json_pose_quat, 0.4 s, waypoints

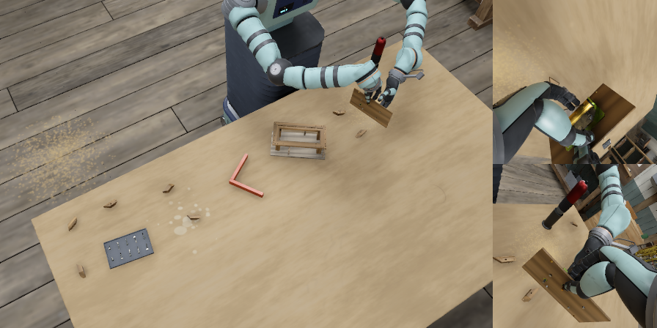R 587 2 200, 10 -7 -99, -21 97 -9, 0, tips 11 33 104, 18 43 105, 2 43 105. L 611 31 171, 25 -96 9, -11 6 99, 47, tips 12 -10 104, 20 -69 105, 5 -69 105. Base. Camera 1257 -914 1492, -44 27 -86, 52 85 0
{"right": {"position": [0.587, 0.002, 0.200], "rotation": [0.048, -0.108, 0.992, -0.042], "gripper": 0.000, "thumb": [0.011, 0.033, 0.104], "index": [0.018, 0.043, 0.105], "middle": [0.002, 0.043, 0.105]}, "left": {"position": [0.611, 0.031, 0.171], "rotation": [0.727, 0.672, 0.056, 0.127], "gripper": 0.047, "thumb": [0.012, -0.010, 0.104], "index": [0.020, -0.069, 0.105], "middle": [0.005, -0.069, 0.105]}, "base": [0.000, 0.000, 0.000]}

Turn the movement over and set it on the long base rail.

{"right": {"position": [0.586, 0.000, 0.200], "rotation": [0.049, -0.110, 0.992, -0.045], "thumb": [0.014, 0.055, 0.094], "index": [0.017, 0.031, 0.100], "middle": [0.005, 0.033, 0.099]}, "left": {"position": [0.604, 0.061, 0.168], "rotation": [0.727, 0.672, 0.055, 0.127], "gripper": 0.046}}
